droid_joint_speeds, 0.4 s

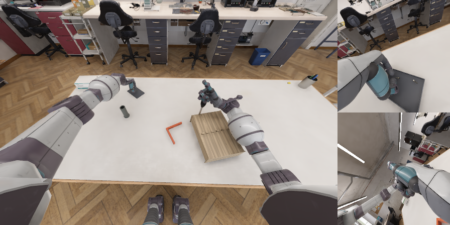R joints 25 32 -17 86 144 -78 -1, 551 -160 301, -60 74 29, 80 58 17, 0, tips 86 116 98, 31 48 92, 7 38 76. L joints 68 28 -65 38 67 -35 16, 928 342 15, 0 -18 -98, -99 -10 2, 2, tips 24 -43 133, 27 -75 136, 8 -55 93. Torso joints 552. Base. Camera 123 2 762, 59 1 -81, 2 -100 0

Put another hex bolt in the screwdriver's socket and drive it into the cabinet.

[0.00, 0.00, 0.00, 0.00, 0.00, 0.00, 0.00, 1.00, 0.000, 0.000, 0.000, -0.002, -0.003, -0.002, 0.000, 0.000, 0.000, 0.00, 0.00, 0.00, 0.00, 0.00, 0.00, 0.00, 0.99, 0.000, 0.000, 0.000, 0.000, 0.000, 0.000, 0.000, 0.000, 0.000, 0.000, 0.000, 0.000, 0.000]
